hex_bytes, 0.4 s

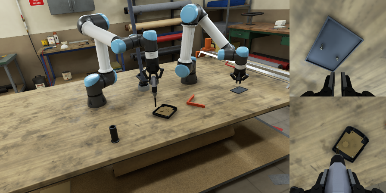R 16 440 1088, 0 100 -1, 100 -1 -2, 31. L 678 612 1357, 17 93 34, -89 0 46, 11. Camera 684, -4 45 89, 100 9 0

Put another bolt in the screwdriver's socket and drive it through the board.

800800800800800800BF48597F78E37E78017C2DEF
